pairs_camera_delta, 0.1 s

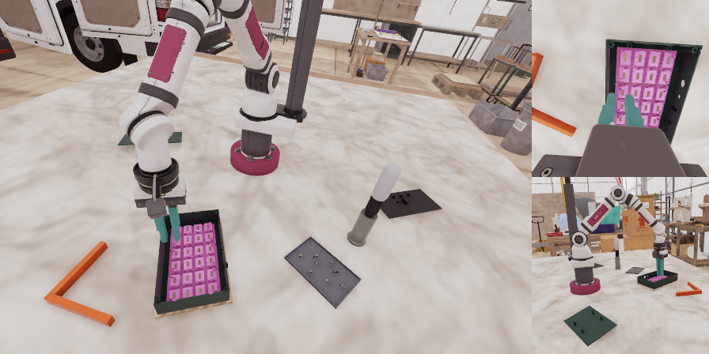R -196 119 504, -9 80 59, 97 -5 23, 13. Camera 1258, 10 -78 -62

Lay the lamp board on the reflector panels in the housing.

position x=+5 y=-1 z=-2 rotation rx=+0.1 ry=-1.2 rz=-0.9 grip=+5
